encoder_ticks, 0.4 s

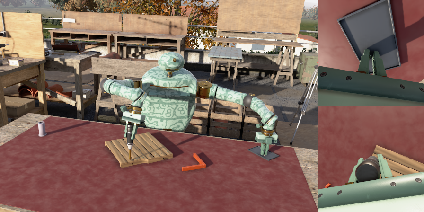R joints 129 30 -104 77 -125 102 -135, 696 -227 169, 33 -19 -92, -50 -87 0, 32. L joints 94 69 -76 72 119 -108 37, 559 539 16, 0 0 -100, 0 100 0, 10. Torso joints 148. Base. Camera 2092 -129 826, -94 3 -33, 2 100 3
3511,2389,861,2928,620,3205,511,32,3115,2832,1186,2867,3403,824,2465,10,148,0,0,2048

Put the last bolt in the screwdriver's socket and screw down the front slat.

3500,2390,861,2926,620,3197,515,0,3135,2787,1165,2800,3400,828,2442,10,150,0,0,2048
